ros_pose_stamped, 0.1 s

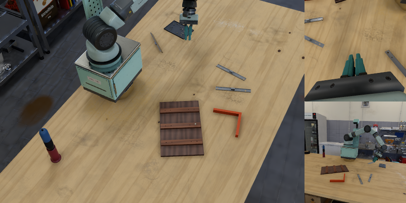R 210 399 102, 20 -49 -85, -91 -41 2, 9. Camera 917 -1001 1465, -37 53 -77, 86 51 -6
pose: {position: {x: 0.2101, y: 0.3994, z: 0.1021}, orientation: {x: 0.809, y: -0.521, z: 0.223, w: 0.159}}
gripper: {position: 0.0091}

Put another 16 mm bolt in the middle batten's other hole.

pose: {position: {x: 0.1707, y: 0.4430, z: 0.0963}, orientation: {x: 0.834, y: -0.506, z: 0.177, w: 0.128}}
gripper: {position: 0.0096}
